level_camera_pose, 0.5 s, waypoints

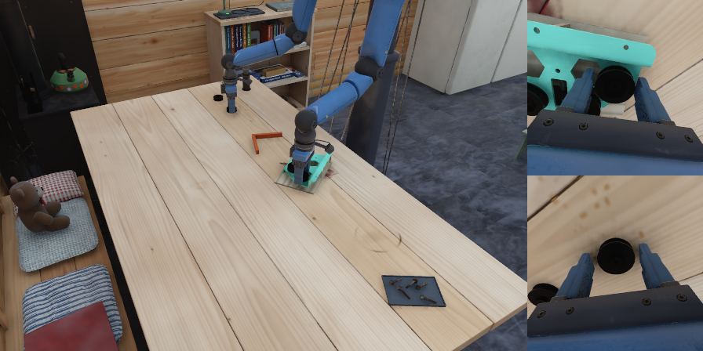R -149 872 1728, 0 100 -1, 15 -1 -99, 64. L 143 849 1142, 0 100 0, -43 0 -90, 58. Base. Camera 891, 0 60 80, 100 -1 0
R463718682500600499515499401064 L536712536500600500457500410058 B500500500

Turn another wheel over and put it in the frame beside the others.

R463719682500600499515500401040
